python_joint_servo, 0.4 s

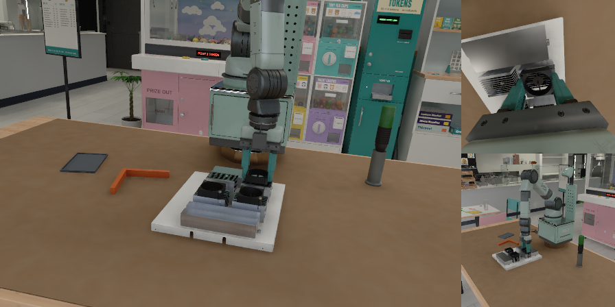R joints -11 44 6 127 -25 10 41, 352 70 80, 0 0 -100, 1 100 0, 52. Camera 1210 152 428, -93 -17 -33, -20 98 7
arm.servo_j([-0.186, 0.768, 0.106, 2.224, -0.441, 0.170, 0.707])
arm.gripper.move(0.052)

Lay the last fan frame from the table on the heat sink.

arm.servo_j([-0.199, 0.792, 0.092, 2.216, -0.443, 0.151, 0.711])
arm.gripper.move(0.042)
